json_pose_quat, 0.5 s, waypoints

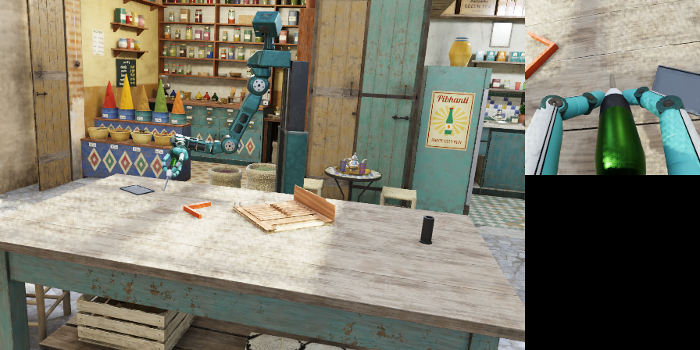R 511 206 101, 30 72 -62, 57 -66 -49, 23, tips 0 -19 151, 18 10 151, -18 10 151. Base. Camera 468 2332 605, -18 -96 -23, -98 17 5
{"arm": {"position": [0.511, 0.206, 0.101], "rotation": [0.348, -0.873, -0.221, -0.263], "gripper": 0.023, "thumb": [0.000, -0.019, 0.151], "index": [0.018, 0.010, 0.151], "middle": [-0.018, 0.010, 0.151]}, "base": [0.000, 0.000, 0.000]}

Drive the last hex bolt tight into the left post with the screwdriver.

{"arm": {"position": [0.548, 0.071, 0.078], "rotation": [0.319, -0.852, -0.030, -0.413], "gripper": 0.009, "thumb": [0.001, 0.003, 0.139], "index": [-0.020, -0.003, 0.124], "middle": [0.018, -0.002, 0.127]}}
